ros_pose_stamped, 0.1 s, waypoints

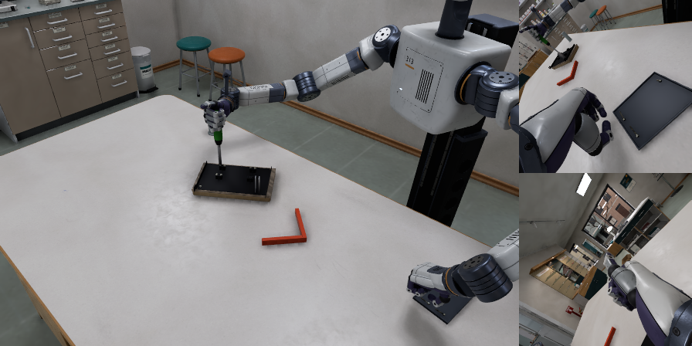R 698 -195 256, -8 100 6, 100 7 4, 0, tips 54 100 78, 22 34 62, 5 29 63, -11 30 68, -28 41 74. L 427 474 46, 0 0 -100, -7 100 0, 0, tips 18 -36 106, 18 -58 108, 6 -44 74, -10 -40 66, -22 -39 60. Base. Camera 1033 867 856, -32 -74 -59, -92 39 0
right_pose: {position: {x: 0.6981, y: -0.1954, z: 0.2563}, orientation: {x: -0.456, y: -0.511, z: -0.506, w: 0.525}}
right_gripper: {position: 0.0000}
right_thumb: {thumb_x: 0.0541, thumb_y: 0.1004, thumb_z: 0.0778}
right_index: {index_x: 0.0224, index_y: 0.0344, index_z: 0.0616}
right_middle: {middle_x: 0.0054, middle_y: 0.0287, middle_z: 0.0628}
right_ring: {ring_x: -0.0107, ring_y: 0.0303, ring_z: 0.0685}
right_little: {little_x: -0.0280, little_y: 0.0410, little_z: 0.0745}
left_pose: {position: {x: 0.4269, y: 0.4744, z: 0.0462}, orientation: {x: 0.036, y: -0.999, z: -0.002, w: 0.002}}
left_gripper: {position: 0.0005}
left_thumb: {thumb_x: 0.0178, thumb_y: -0.0355, thumb_z: 0.1062}
left_index: {index_x: 0.0183, index_y: -0.0584, index_z: 0.1075}
left_middle: {middle_x: 0.0065, middle_y: -0.0436, middle_z: 0.0743}
left_ring: {ring_x: -0.0096, ring_y: -0.0403, ring_z: 0.0657}
left_little: {little_x: -0.0216, little_y: -0.0394, little_z: 0.0597}
base: {forward: 0.0000, left: 0.0000, turn_left: 0.000}

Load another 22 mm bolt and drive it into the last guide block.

right_pose: {position: {x: 0.6972, y: -0.1942, z: 0.2654}, orientation: {x: -0.455, y: -0.508, z: -0.507, w: 0.527}}
right_index: {index_x: 0.0225, index_y: 0.0355, index_z: 0.0607}
right_middle: {middle_x: 0.0055, middle_y: 0.0320, middle_z: 0.0587}
right_ring: {ring_x: -0.0109, ring_y: 0.0322, ring_z: 0.0642}
right_little: {little_x: -0.0281, little_y: 0.0414, little_z: 0.0736}
left_pose: {position: {x: 0.4269, y: 0.4743, z: 0.0452}, orientation: {x: 0.036, y: -0.999, z: -0.001, w: 0.002}}
left_gripper: {position: 0.0000}
left_thumb: {thumb_x: 0.0176, thumb_y: -0.0353, thumb_z: 0.1059}
left_index: {index_x: 0.0185, index_y: -0.0585, index_z: 0.1075}
left_middle: {middle_x: 0.0065, middle_y: -0.0432, middle_z: 0.0740}
left_ring: {ring_x: -0.0097, ring_y: -0.0407, ring_z: 0.0650}
left_little: {little_x: -0.0215, little_y: -0.0394, little_z: 0.0598}
base: {forward: 0.0001, left: -0.0003, turn_left: 0.000}
